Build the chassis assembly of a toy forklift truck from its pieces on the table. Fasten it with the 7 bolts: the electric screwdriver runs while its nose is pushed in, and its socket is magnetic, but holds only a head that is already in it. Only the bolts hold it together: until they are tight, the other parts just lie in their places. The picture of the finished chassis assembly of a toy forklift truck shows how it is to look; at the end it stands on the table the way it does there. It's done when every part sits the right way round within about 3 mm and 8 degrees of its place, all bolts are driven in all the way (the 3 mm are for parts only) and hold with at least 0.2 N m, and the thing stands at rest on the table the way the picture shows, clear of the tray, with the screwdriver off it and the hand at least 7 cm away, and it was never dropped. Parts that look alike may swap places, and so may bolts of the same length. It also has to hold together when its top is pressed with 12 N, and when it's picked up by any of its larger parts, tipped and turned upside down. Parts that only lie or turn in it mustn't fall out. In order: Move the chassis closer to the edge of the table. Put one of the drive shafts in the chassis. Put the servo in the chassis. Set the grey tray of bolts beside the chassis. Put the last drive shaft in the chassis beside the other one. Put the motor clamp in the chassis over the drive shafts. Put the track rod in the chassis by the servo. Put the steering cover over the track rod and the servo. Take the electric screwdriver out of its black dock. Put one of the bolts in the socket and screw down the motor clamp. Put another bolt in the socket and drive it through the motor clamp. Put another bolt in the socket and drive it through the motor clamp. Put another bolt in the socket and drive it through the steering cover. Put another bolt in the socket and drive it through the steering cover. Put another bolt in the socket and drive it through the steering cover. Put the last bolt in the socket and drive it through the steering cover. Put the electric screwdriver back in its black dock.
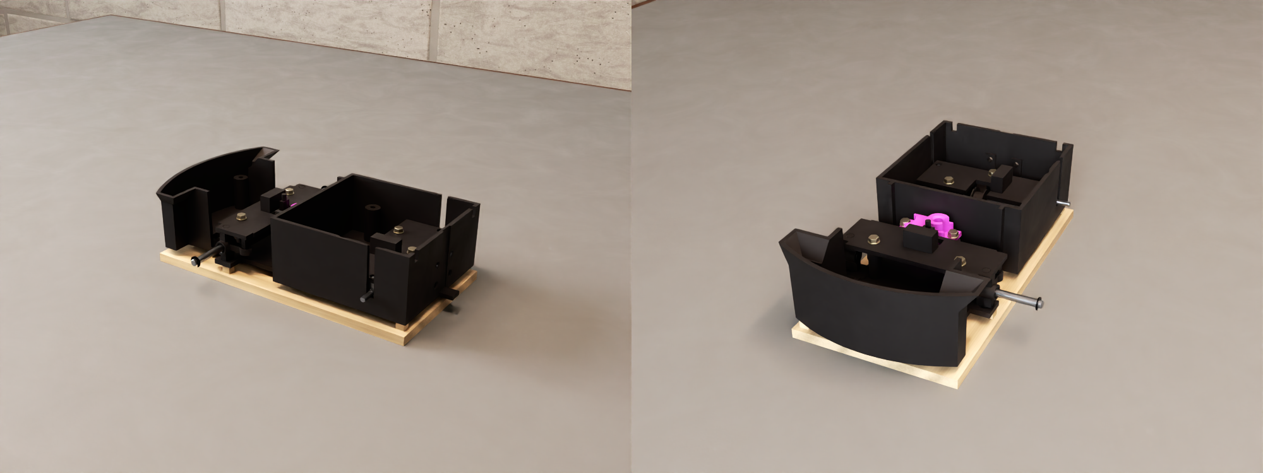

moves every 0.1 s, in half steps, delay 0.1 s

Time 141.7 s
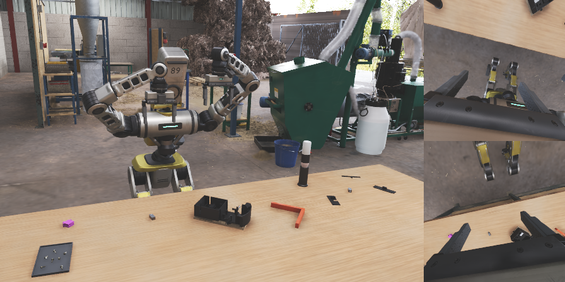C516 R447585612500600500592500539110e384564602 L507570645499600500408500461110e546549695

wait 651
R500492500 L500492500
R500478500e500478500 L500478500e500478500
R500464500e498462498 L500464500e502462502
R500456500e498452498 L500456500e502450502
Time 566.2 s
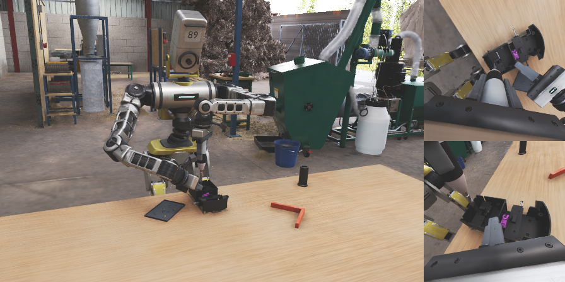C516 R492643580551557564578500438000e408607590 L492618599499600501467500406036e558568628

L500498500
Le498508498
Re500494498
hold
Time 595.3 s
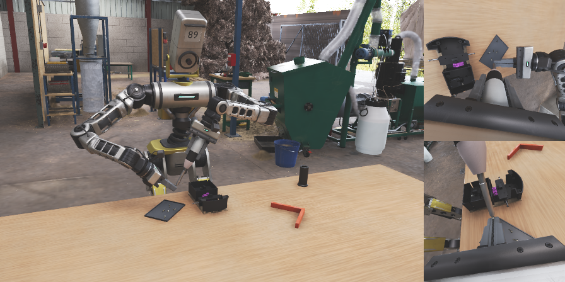C516 R468640570571564529537501407002e372598599 L483609576457589483410456498036e560577631

R502496502
R502496502
hold
L500500500503494503500
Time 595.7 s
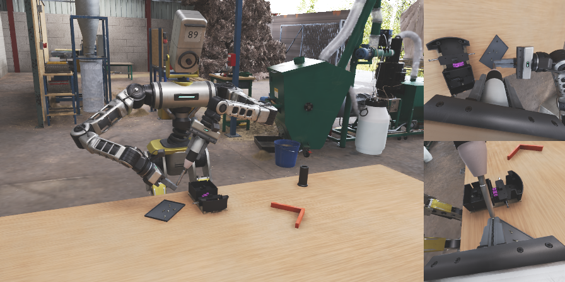C516 R468639570571564529537501407002e372598598 L483609576457589483410456498036e560577631

L500500500509480506500
L498500500516470507500
L498500500516466507500
L498500500516466507500
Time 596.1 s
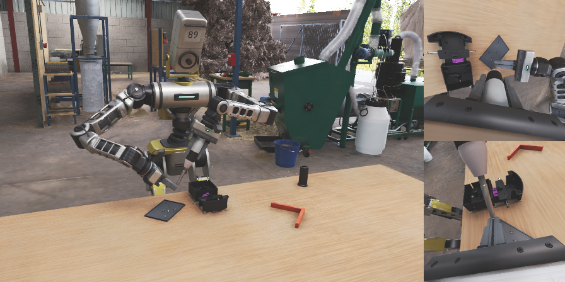C516 R468639570571564529537501407002e372598598 L483609576457589483415454476036e560577631

L500500500516466507500
L500500500516466507500
L500500500516468507500
L500498500516468509500
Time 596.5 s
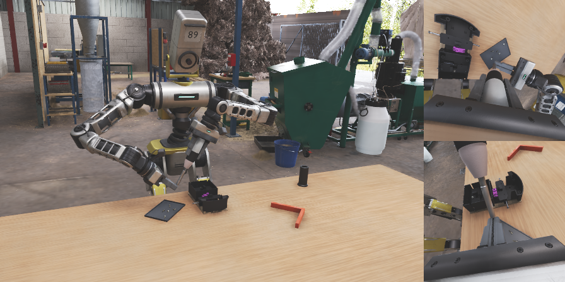C516 R468639570571564529537500407002e372598598 L483609576457589483425454452036e560577631

L500498500516466507500
L498498500516466507500
L500498500516466507500
L500498500516466507500
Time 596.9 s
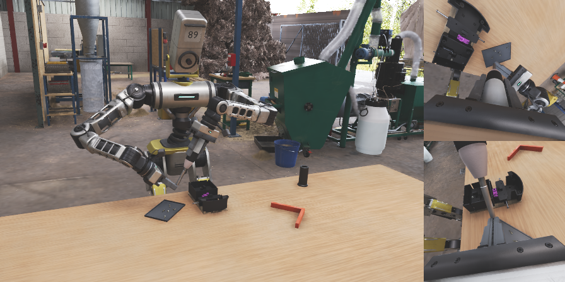C516 R468639570571564529537501407001e372598598 L483609576457589483442459430036e560578631

L500498500516466507500
L500498500516466507500
L500498500516466507500
R500498500 L500498500511474506500
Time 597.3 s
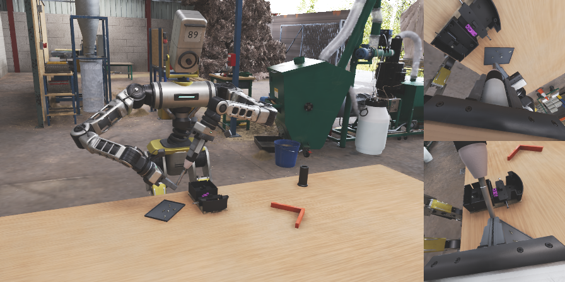C516 R468639570571564529537501407001e372598598 L483609576457589483465466413036e559578631

L500498500505486503500
hold
hold
hold
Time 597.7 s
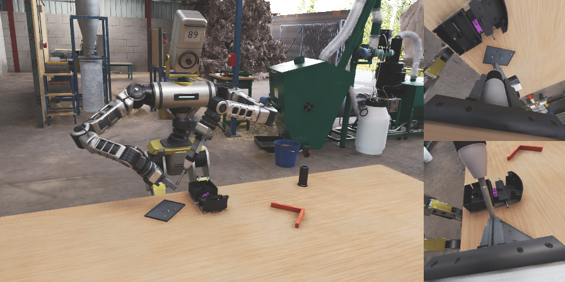C516 R468639570571564529537501407002e372598598 L483609576457589483474470408036e560578631

Re504516509
hold
L500500500500500500500
hold
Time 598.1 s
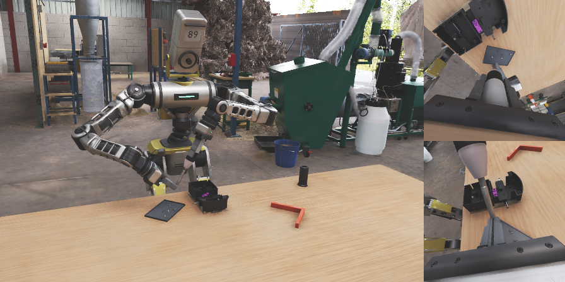C516 R468639570571564529537500407002e373600599 L483609576457588483474469408036e560578631

hold
hold
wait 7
R500500502500500500515
R500500502500500500508
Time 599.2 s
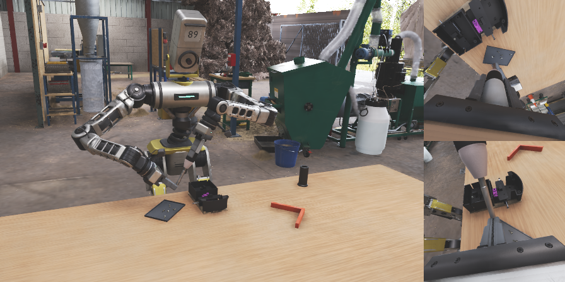C516 R468639570571564529537500407014e373600599 L483609576457589483474470408036e560578631

R500502500
hold
hold
hold
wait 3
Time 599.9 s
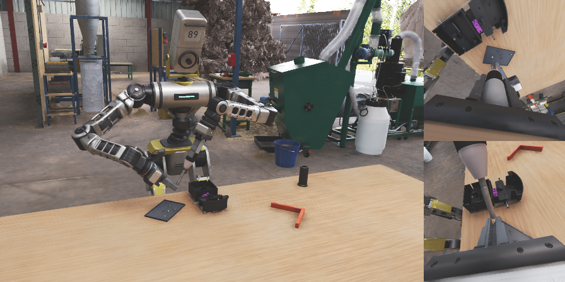C516 R468639570571564529537501407009e373600599 L483609576457589483474469408036e559578631

hold
hold
hold
hold
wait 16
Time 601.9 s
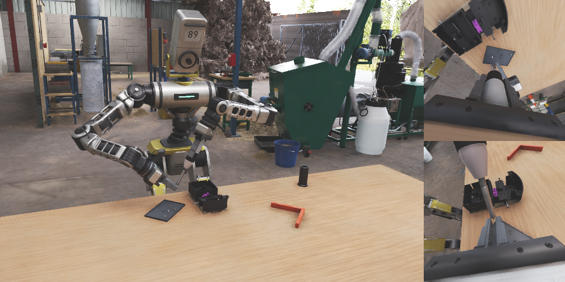C516 R468639570571564529537501407009e373600599 L483609576457589483474470408036e559578631

hold
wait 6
L502494502
L509480504
L514470507502498500500
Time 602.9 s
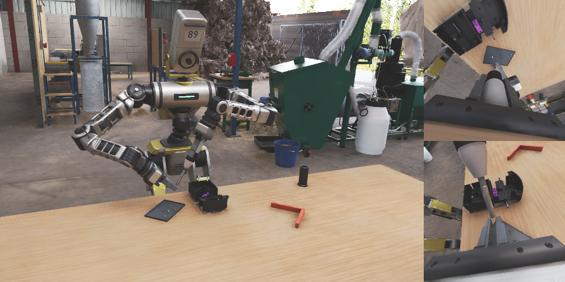C516 R468639570571564529537501407009e373600599 L484607576457589483474470408036e560577631

L514478516507492492500
L511490522512486487500
L507500525515482483500
R504500501500500498491 L507506525516480480500
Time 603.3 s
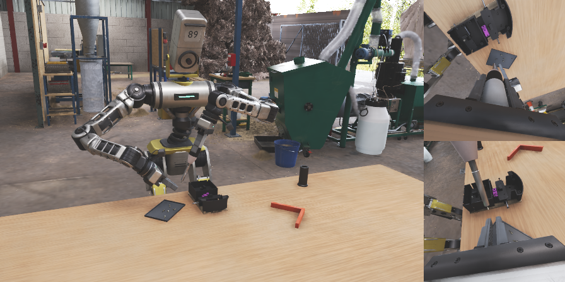C516 R468639570571564529537501407009e373600599 L486605580466593486481479404036e560573630

R520498508501500494500 L506510527516478478500
R538498516504500491500 L506508527516478478500
R560498524505502487500 L506508527514478479500
R576500529506502482500 L506508527512478479500
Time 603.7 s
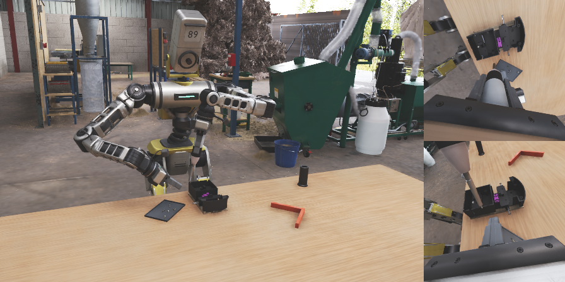C516 R479639574576557530537500407000e377603599 L488608587486599494497494400036e556568627

R576500529506500482500 L505506525510480479500
R567504525507500484500 L505504522508482482500
R547512519504500489500 L503502516508486488500
R527516511503500493500 L503502512505492493500
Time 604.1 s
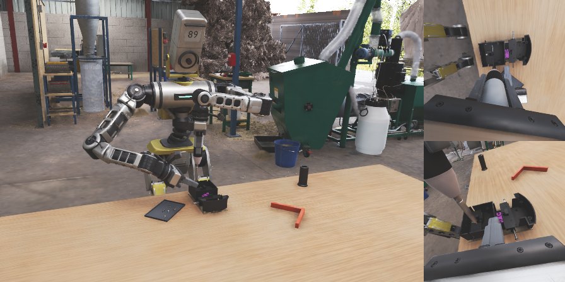C516 R491640579581548533537500407000e385610600 L489609591498600499508499400036e552566625

R511510504501502496500 L501500506501496496500
hold
hold
hold
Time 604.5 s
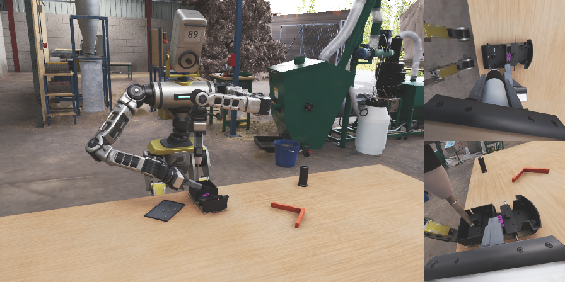C516 R492642579582547532536500407000e386612600 L489609592500600500510500400036e552566625

Re503506503 Le500490500
hold
hold
hold
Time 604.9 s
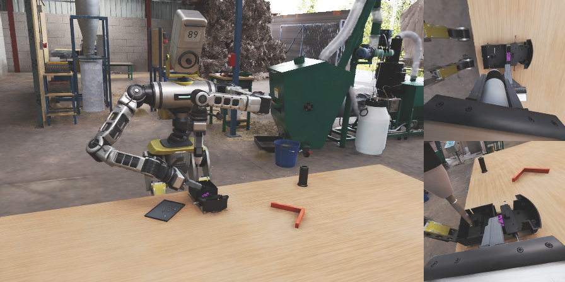C516 R492642579582547532536500407000e386612601 L489609591500600500510500400036e552565625

hold
hold
hold
hold
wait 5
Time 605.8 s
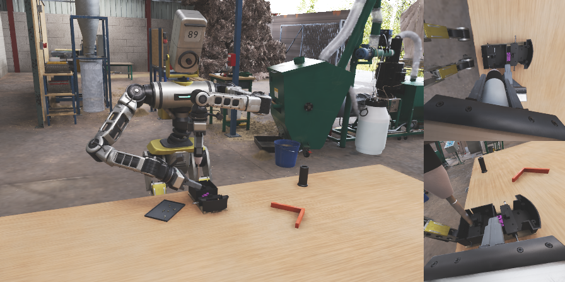C516 R492642579582547532536500407000e386612601 L489609591500600500510500400036e552565625

hold
hold
hold
hold
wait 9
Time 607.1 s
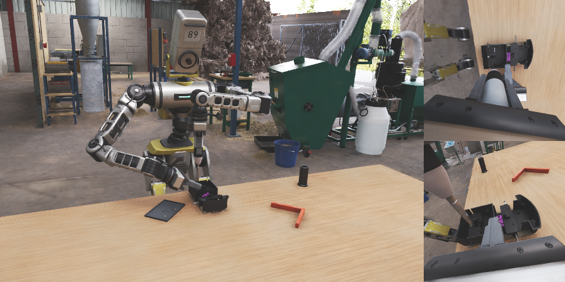C516 R492642579582547532536500407000e386612601 L489609591500600500510500400036e552565625

hold
hold
hold
hold
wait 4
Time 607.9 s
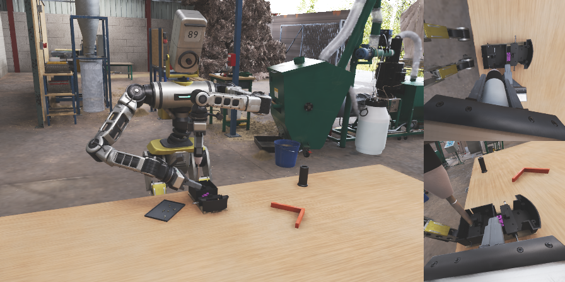C516 R492642579582547532536500407000e386612601 L489609591500600500510500400036e552565625

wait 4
L500500500
R500506502 L500510500
R500510502 L498522500
L498526502
L500522502
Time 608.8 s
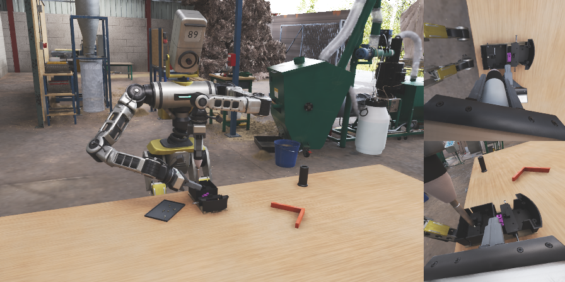C516 R492643579582547532536500407000e386613601 L489614592500600500510500400036e552567625

L500518500
L500514500
L500508500
L500504500
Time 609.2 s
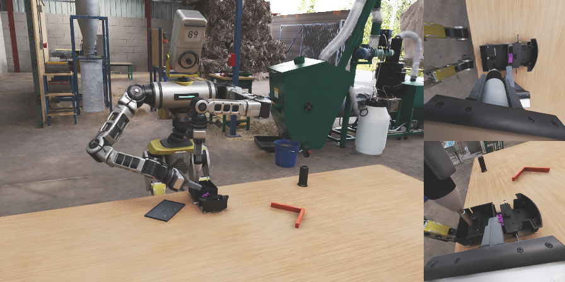C516 R492643579582547532536500407000e386613601 L489617592500600500510500400036e552569625

L500502500
L500502500
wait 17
L500498500
L500496502
hold
hold
L500498500
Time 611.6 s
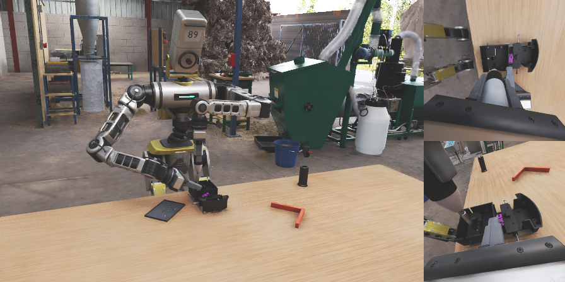C516 R492643579582547532536500407000e386613601 L489617592500600500510500400036e553569625

L500500498
L500502500
hold
hold
hold
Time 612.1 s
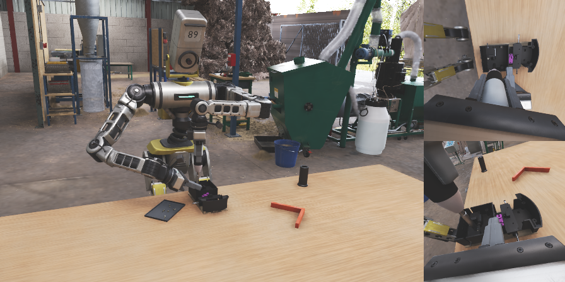C516 R492643579582547532536500407000e386613601 L489618592500600500510500400036e553569625

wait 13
R500502500
R500506500 L500504500
R500512502 L500510500
R500514502 L500512500
R498518502500498502500 L500514500
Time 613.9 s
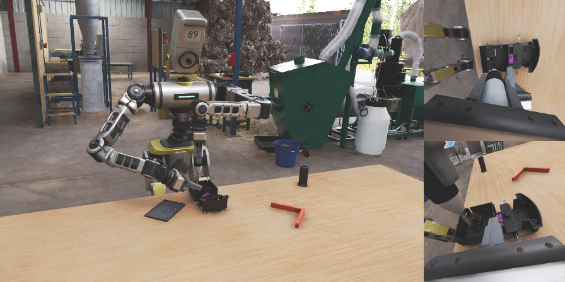C516 R492643579583546532536499407000e387613602 L489619592500600499510499400036e553570626

R498518500 L500514500
R498520500 L500510500502500500500
L500510500
R498518502
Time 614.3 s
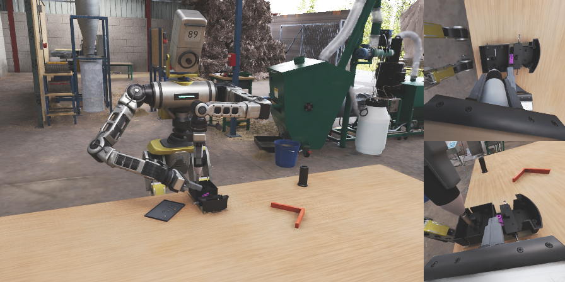C516 R492643579583545533537499407000e387613602 L489620592500600499510499400036e552570625

L500510500
L500512500
hold
R496516501
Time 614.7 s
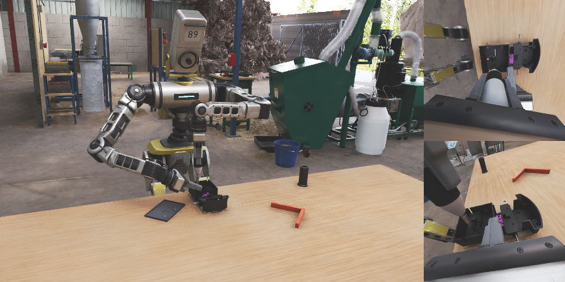C516 R492643579583545533537499407000e387614602 L489620592501600499510499400036e552570625

hold
hold
L500512500
R498518502
